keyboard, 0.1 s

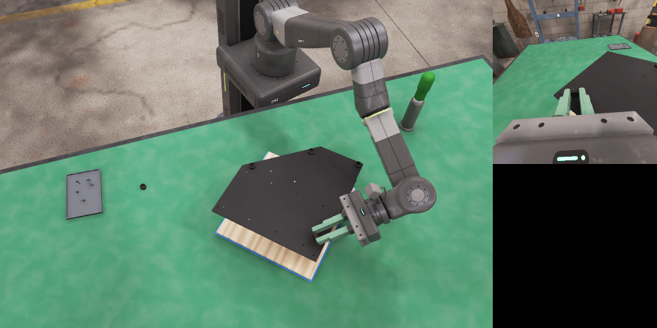R 164 906 450, -89 39 -23, -25 0 97, 17. Camera 1057, 0 81 58, 100 0 0

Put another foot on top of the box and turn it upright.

> a3 f2 s1 x6
